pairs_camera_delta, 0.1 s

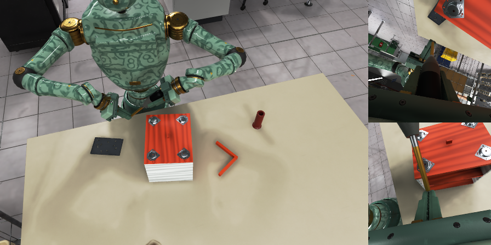R -245 -28 1219, 65 40 64, 6 82 -58, 2. L -139 -91 1140, -87 39 31, 25 88 -40, 36. Base. Camera 1219, -2 -58 -82

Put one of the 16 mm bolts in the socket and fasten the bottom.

R: position x=+7 y=-5 z=-6 rotation rx=+0.0 ry=+0.0 rz=-0.1 grip=-2 | L: position x=+0 y=+0 z=-1 grip=-10 | base forward=+0 left=+0 turn_left=+0.0
